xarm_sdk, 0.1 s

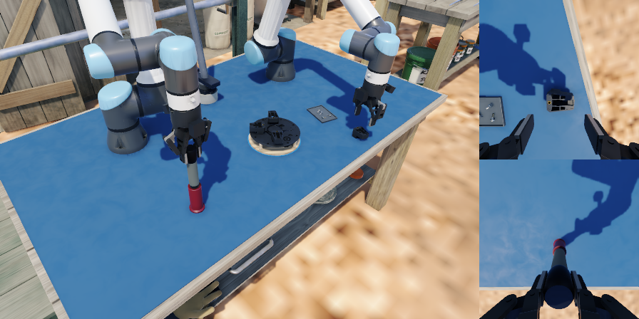R 503 -419 221, 1 0 -100, 0 100 0, 35. L 624 264 97, -1 0 -100, 96 -29 -1, 72. Camera 1108 -780 788, -57 50 -65, 66 75 0
right.set_servo_cartesian([502.7, -418.5, 220.8, -179.8, 0.4, 179.8])
right.set_gripper_position(345)
left.set_servo_cartesian([624.3, 264.4, 96.9, -179.5, 0.4, 73.0])
left.set_gripper_position(718)

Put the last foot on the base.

right.set_servo_cartesian([502.6, -418.3, 219.8, -180.0, 0.2, 179.8])
right.set_gripper_position(253)
left.set_servo_cartesian([627.6, 266.3, 89.0, -179.8, -0.1, 72.7])
